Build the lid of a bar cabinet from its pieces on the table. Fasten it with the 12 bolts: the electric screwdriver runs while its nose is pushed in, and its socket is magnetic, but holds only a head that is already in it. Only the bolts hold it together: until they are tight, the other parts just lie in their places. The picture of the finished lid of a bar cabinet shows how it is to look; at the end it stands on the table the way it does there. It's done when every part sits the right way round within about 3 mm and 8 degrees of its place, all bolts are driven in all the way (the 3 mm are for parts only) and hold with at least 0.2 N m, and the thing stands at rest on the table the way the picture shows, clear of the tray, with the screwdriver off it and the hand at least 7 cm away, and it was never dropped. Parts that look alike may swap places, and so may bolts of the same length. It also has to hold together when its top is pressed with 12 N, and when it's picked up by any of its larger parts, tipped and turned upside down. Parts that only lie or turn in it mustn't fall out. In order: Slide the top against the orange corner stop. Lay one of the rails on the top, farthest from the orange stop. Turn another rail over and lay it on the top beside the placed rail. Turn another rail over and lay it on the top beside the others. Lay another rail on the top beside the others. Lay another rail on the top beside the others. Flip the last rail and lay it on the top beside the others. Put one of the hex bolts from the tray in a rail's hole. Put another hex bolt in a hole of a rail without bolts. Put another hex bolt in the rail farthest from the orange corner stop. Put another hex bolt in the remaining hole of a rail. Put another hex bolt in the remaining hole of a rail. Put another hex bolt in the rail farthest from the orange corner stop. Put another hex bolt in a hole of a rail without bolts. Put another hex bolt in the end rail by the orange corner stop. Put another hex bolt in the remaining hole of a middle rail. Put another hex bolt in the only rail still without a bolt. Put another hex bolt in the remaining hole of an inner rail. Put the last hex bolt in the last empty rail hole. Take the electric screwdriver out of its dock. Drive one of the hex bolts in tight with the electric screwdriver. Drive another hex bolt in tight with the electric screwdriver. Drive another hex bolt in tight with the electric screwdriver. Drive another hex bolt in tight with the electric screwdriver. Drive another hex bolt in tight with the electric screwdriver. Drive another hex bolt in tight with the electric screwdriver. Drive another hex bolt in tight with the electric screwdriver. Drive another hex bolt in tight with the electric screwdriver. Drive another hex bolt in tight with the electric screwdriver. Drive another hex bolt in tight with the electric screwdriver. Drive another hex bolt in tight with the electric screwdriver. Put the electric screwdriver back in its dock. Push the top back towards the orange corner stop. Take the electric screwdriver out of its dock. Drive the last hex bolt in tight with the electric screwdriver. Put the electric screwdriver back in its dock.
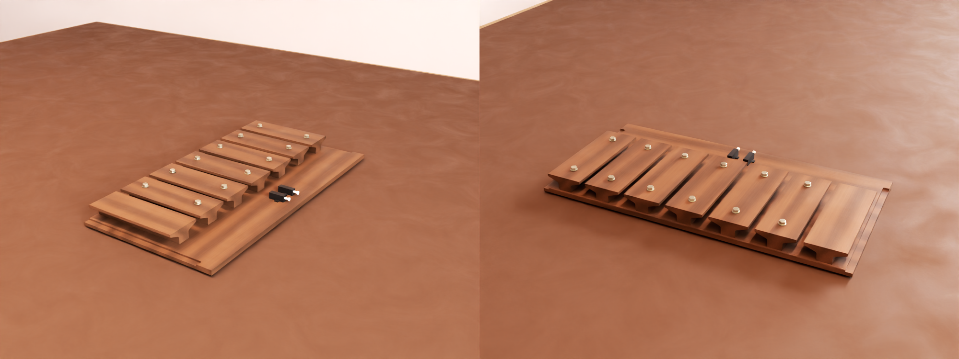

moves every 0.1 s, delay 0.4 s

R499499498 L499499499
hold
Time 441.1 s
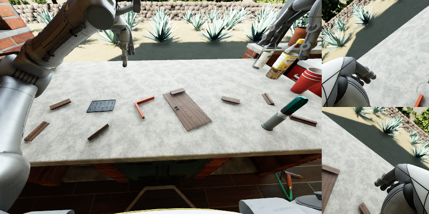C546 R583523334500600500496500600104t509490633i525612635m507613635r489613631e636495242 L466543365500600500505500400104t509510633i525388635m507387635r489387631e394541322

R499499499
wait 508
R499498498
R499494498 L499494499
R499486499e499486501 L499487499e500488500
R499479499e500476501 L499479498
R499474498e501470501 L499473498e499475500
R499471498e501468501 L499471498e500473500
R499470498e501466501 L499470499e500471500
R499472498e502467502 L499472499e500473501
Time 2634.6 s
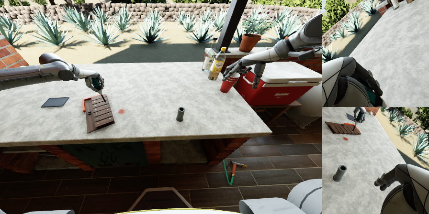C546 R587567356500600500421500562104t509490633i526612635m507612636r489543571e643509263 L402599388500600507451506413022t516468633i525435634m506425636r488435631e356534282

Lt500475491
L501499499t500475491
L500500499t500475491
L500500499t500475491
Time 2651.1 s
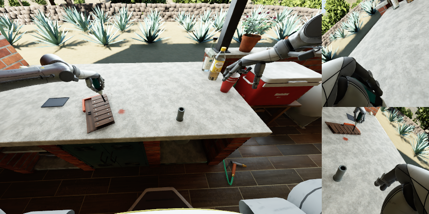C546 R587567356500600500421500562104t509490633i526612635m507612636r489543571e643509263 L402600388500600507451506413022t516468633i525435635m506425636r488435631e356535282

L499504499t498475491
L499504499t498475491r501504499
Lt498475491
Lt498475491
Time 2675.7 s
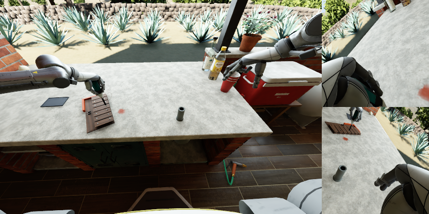C546 R587566356500600500421500562104t509490633i526612635m507612636r489543571e643509262 L407598378500600507451506413022t516468633i525435635m506425636r488435631e354531276

Lt499475491
Lt499475491
Lt499475491
Lt499475491
L501497499t499475491
L502497499t499475491
L502498499t499475491
Lt499475491
L500499499t499475491
L499500499t499475491
L500500499t499475491
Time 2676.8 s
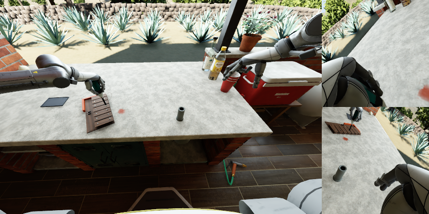C546 R587566356500600500421500562104t509490633i526612635m507612636r489543571e643509262 L407598378500600507451506413022t516468633i525435635m506425636r489435631e354531276

L500500499t499475491
Lt499475491
L500500498t499475491
Lt499475491
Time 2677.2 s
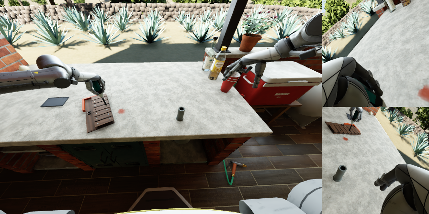C546 R587566356500600500421500562104t509490633i526612635m507612636r489543571e643509262 L408598378500600507451506413022t516468633i525435635m506425636r489435631e354531276

Lt499475491
Lt499475491
Lt499475491
Lt499475491
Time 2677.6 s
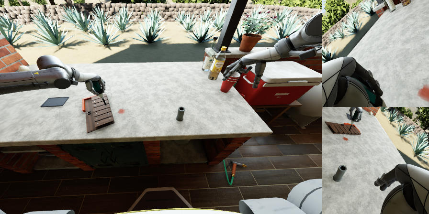C546 R587566356500600500421500562104t509490633i526612635m507612636r489543571e643509263 L408598378500600507451506413022t516468633i525435635m506425636r489435631e354531276

Lt499475491
Lt499475491
Lt499475491
Lt499475491i499504499
Lt499475491
Lt499475491
Lt499475491
Lt499475491i499505498
Lt499475491
Lt499475491
Lt499475491i499504499
Lt499475491
Lt499475491
Lt499475491
Lt499475491
Lt499475491
Lt499475491
Lt499475491
Lt499475491
Lt499475491
Lt499475491
Lt499475491
Lt499475491
Lt499475491
Lt499475491
Lt499475491
Lt499475491
Lt499475491
Lt499475491
Lt499475491
Lt499475491
Lt499475491
Lt499475491
Lt499475491
Lt499475491
L500501499t499475491
L500502499t499475491
L500503499t499475491
L500503499t499475491
L500503499t499475491
L499504499t499475491
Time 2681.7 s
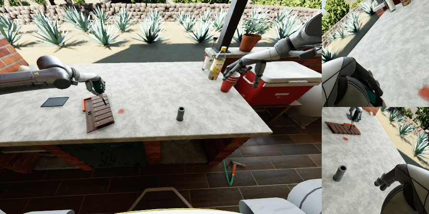C546 R587566356500600500421500562104t509490633i526612635m507612636r489543571e643509263 L408598378500600507451506413022t516468633i525435635m506425636r489435631e354531276

Lt499475491
L499503499t499475491
Lt499475491
Lt499475491
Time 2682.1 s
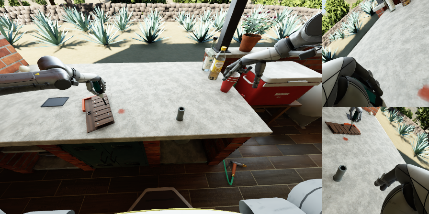C546 R587566356500600500421500562104t509490633i526612635m507612636r489543571e643509263 L408599378500600507451507413022t516468633i525435635m506425636r489435631e353532277

Lt499475491i499505498
L499502499t499475491
Lt499475491
Lt499475491
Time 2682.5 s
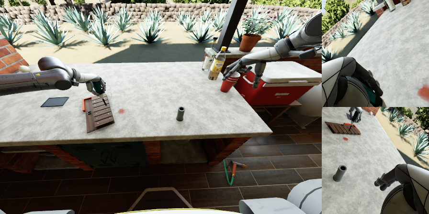C546 R587566356500600500421500562104t509490633i526612635m507612636r489543571e643509263 L408600378500600507451506413022t516468633i525435635m506425636r489435631e354532277

Lt499475491
Lt499475491
Lt499475491
Lt499475491
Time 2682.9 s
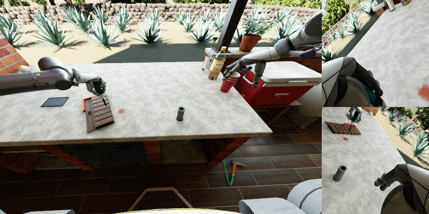C546 R587566356500600500421500561104t509490633i526612635m507612636r489543571e643509263 L408600378500600507451506413022t516468633i525436634m506425636r489435631e354532277

Lt499475491
Lt499475491
Lt499475491
Lt499475491
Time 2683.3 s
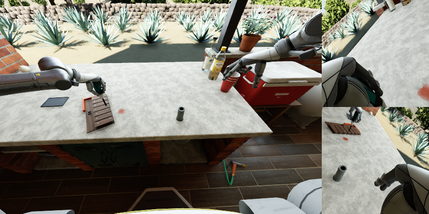C546 R587566356500600500421500562104t509490633i526612635m507612636r489543571e643509263 L408600378500600507451506413022t516468633i525436634m506425636r489435631e354532277

Lt499475491
Lt499475491
Lt499475491
Lt499475491
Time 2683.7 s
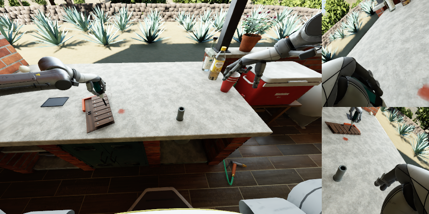C546 R587566356500600500421500562104t509490633i526612635m507612636r489543571e643509263 L408600378500600507451506413022t516468633i525436634m506425636r489435631e354532277

Lt499475491
Lt499475491
Lt499475491
Lt499475491
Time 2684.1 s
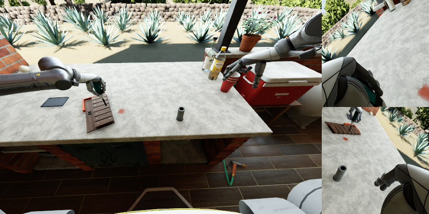C546 R587566356500600500421500562104t509490633i526612635m507612636r489543571e643509263 L408600378500600507451506413022t516468633i525436634m506425636r489435631e354532277

Lt499475491
Lt499475491
Lt499475491
Lt499475491
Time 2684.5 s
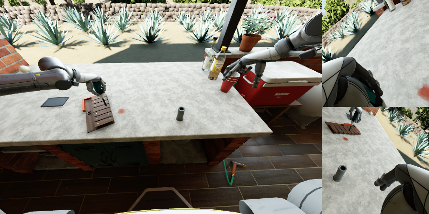C546 R587566356500600500421500562104t509490633i526612635m507612636r489543571e643509263 L408600378500600507451506413022t516468633i525436634m506425636r489435631e354532277

Lt499475491
Lt499475491i498504499
Lt499475491
Lt499475491
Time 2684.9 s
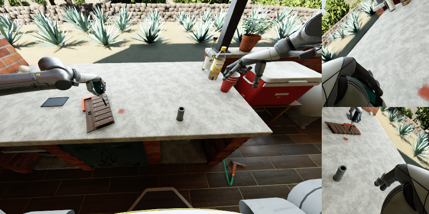C546 R587566356500600500421500562104t509490633i526612635m507612636r489543571e643509263 L408600378500600507451506413022t516468633i525436634m506425636r489435631e354532277

Lt499475491
Lt499475491
Lt499475491
Lt499475491
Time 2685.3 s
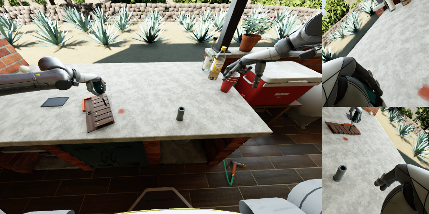C546 R587566356500600500421500562104t509490633i526612635m507612636r489543571e643509263 L408600378500600507451506413022t516468633i525435635m506425636r488435631e354532277

Lt499475491
Lt499475491
Lt499475491
Lt499475491
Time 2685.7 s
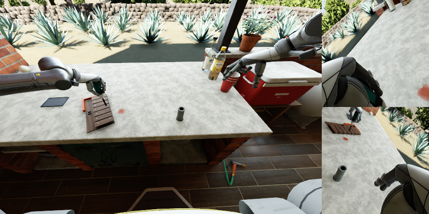C546 R587566356500600500421500562104t509490633i526612635m507612636r489543571e643509263 L408600378500600507451506413022t516468633i525435635m506425636r488435631e354532277

Lt499475491
Lt499475491
Lt499475491
Lt499475491
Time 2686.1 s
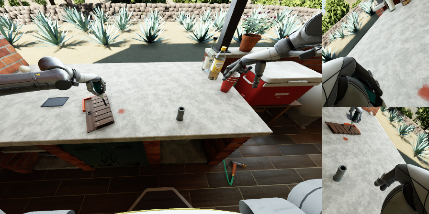C546 R587566356500600500421500562104t509490633i526612635m507612636r489543571e643509263 L408600378500600507451506413022t516468633i525435635m506425636r488435631e354532277

Lt499475491
Lt499475491
L500503499t499475491
Lt499475491
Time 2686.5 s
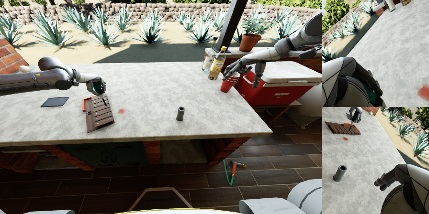C546 R587566356500600500421500562104t509490633i526612635m507612636r489543571e643509263 L408600378500600507451506413022t516468633i525435635m506425636r488435631e354532277

L499503498t499475491
L499504498t499475491
Lt499475491
L499504499t498475491
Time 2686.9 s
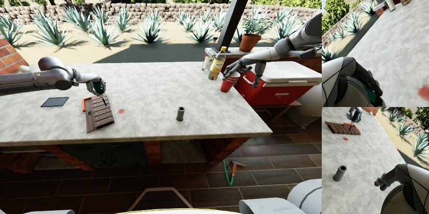C546 R587566356500600500421500562104t509490633i526612635m507612636r489543571e643509263 L408600378500600507451507413022t516468633i525435635m506425636r488435631e354532277

Lt498475491
Lt498475491
Lt498475491
Lt498475491
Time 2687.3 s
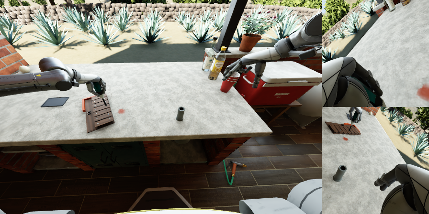C546 R587566356500600500421500562104t509490633i526612635m507612636r489543571e643509263 L408600378500600507451507413022t516468633i525435635m506425636r488435631e353532277

Lt498475491
Lt498475491
Lt498475491
Lt498475491
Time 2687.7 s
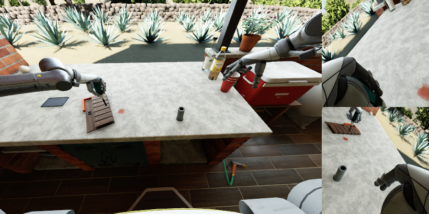C546 R587566356500600500421500562104t509490633i526612635m507612636r489543571e643509263 L408600378500600507451507413022t516468633i525435635m506425636r488435631e353532277

Lt498475491
L499503499t498475491
L499504499t498475491
L499505499t498475491
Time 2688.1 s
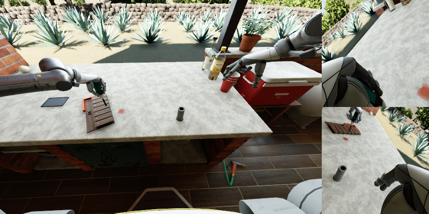C546 R587566356500600500421500562104t509490633i526612635m507612636r489543571e643509263 L408600378500600507451507413022t516468633i525435635m506425636r488435631e353532277

Lt498475491
Lt498475491
Lt498475491
L499504499t498475491
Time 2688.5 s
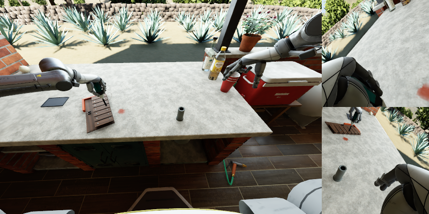C546 R587566356500600500421500562104t509490633i526612635m507612636r489543571e643509263 L408601378500600507451507413022t516468633i525435635m506425636r488435631e353532277

Lt498475491i499505498
Lt498475491
Lt498475491
L500504498t498475491
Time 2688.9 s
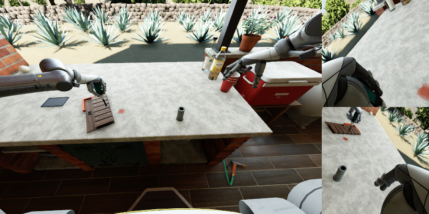C546 R587566356500600500421500562104t509490633i526612635m507612636r489543571e643509263 L408601378500600507451507413022t516468633i525435635m506425636r488435631e353533277

Lt498475491
L499504499t498475491m500516494
Lt498475491
L499504499t498475491
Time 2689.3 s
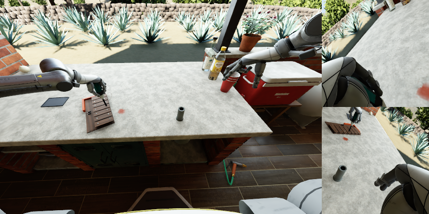C546 R587566356500600500421500562104t509490633i526612635m507612636r489543571e643509263 L408601378500600507451507413022t516468633i525435634m506425636r488435631e353533277

Lt498475491
L499504499t498475491i499504499
Lt498475491
L499504499t498475491
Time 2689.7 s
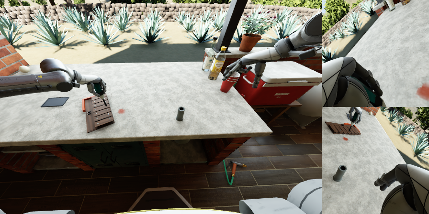C546 R587566356500600500421500562104t509490633i526612635m507612636r489543571e643509263 L408601378500600507451507413022t516468633i525435634m506425636r488435631e353533277

Lt498475491i499505499
L499505499t498475491
Lt498475491
Lt498475491
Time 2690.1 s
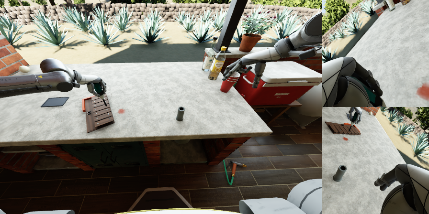C546 R587566356500600500421500562104t509490633i526612635m507612636r489543571e643509263 L408602378500600507451507413022t516468633i525435634m506425636r488435631e353533277

Lt498475491
Lt498475491
Lt498475491
Lt498476492i499506498m500517494
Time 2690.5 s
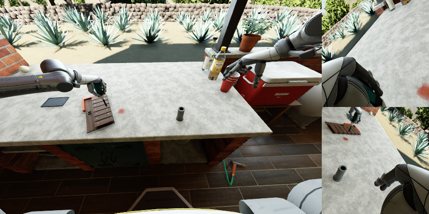C546 R587566356500600500421500562104t509490633i526612635m507612636r489543571e643509263 L408602378500600508451507413022t516468633i525435635m506425636r488435631e353533277

Lt498476492i499505498
Lt498476491
Lt498475491
Lt498475492
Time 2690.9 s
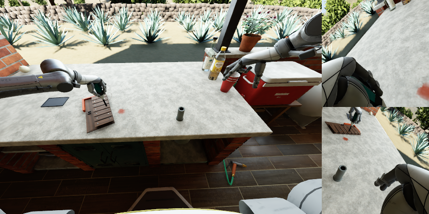C546 R587566356500600500421500562104t509490633i526612635m507612636r489543571e643509263 L408602379500600508451507413021t516467633i525435635m506425636r488435631e353533277

Lt498476492
Lt498475492
Lt498475491i499504499
Lt498475491
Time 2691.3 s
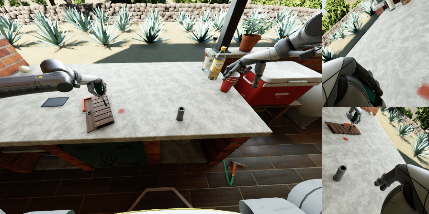C546 R587566356500600500421500561104t509490633i526612635m507612636r489543571e643509263 L408602378500600508451507413021t516468633i525435635m507425636r488435631e353533277

Lt498475491
Lt498476491
Lt498476491
L499503498t498476491
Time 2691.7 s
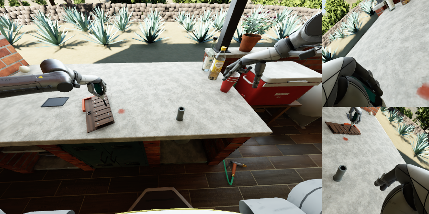C546 R587566356500600500421500562104t509490633i526612635m507612636r489543571e643509263 L408602378500600507451507413022t516468633i525435635m507425636r488435631e353533277

L499500498t498476491
L499498498500500500500t498476491
L501498495503500502500t498476491
L504500491506500504500t498476491e497501493
L508503486510500507500t498476491
L511505482514500509500t498476491
L512507480515500510500t498476491i499505498
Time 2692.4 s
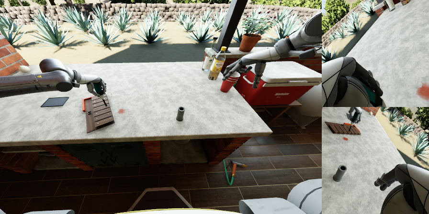C546 R587566356500600500421500562104t509490633i526612635m507612636r489543571e643509263 L408601378500600507451507413022t516468633i525435635m507425636r488435631e353533277

L512508481515500510500t498476491
L509508485512501508500t498476491
L507506489509501505500t498475492i499504499
L504501494t498475491
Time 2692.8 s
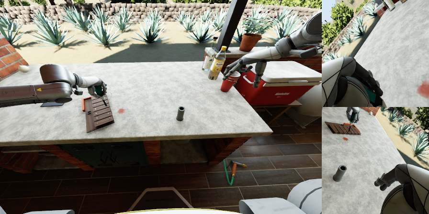C546 R587565356500600500421500562104t509490633i526612635m507612636r489543571e643509263 L410601374490597522450514415022t516468633i525435635m507425636r488434631e351535272

L501495498t498475491
L498487503495500497500t498475491
L497480505490500494500t498475491
L498479503489500493500t498475491
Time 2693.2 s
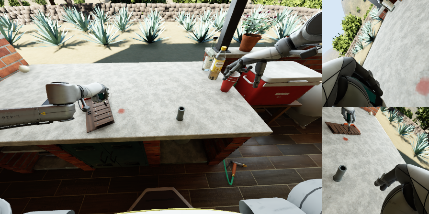C546 R587565356500600500421500561104t509490633i526612635m507612636r489543571e643509263 L414604368479589539447523418022t516468633i525436635m507425636r488435631e349543268

L498482501489500492500t498475491
L498488501489499492500t498475491
L498493502489499492500t498475491
L497497504489500493500t498475491e506487511
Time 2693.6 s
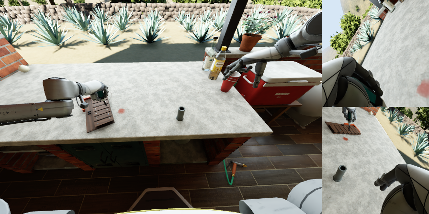C546 R587565356500600500421500562104t509490633i526612635m507612636r489543571e643509263 L414600369483593533448520417022t516468633i525436635m507425636r488435631e350538268

L496499505489500493500t498475491
L497499503t498475491
L499498500498500499500t498475491
L500497499t498475491
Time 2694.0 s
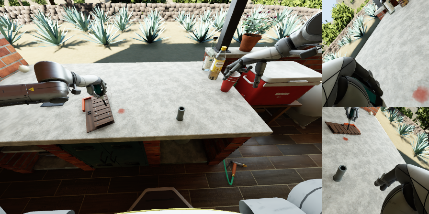C546 R587565356500600500421500562104t509490633i526612635m507612636r489543571e643509263 L413596369494598517451512414022t516468633i525436635m507425636r488434631e351531270

Lt498475491
Lt498475491
Lt498475491
Lt498475491
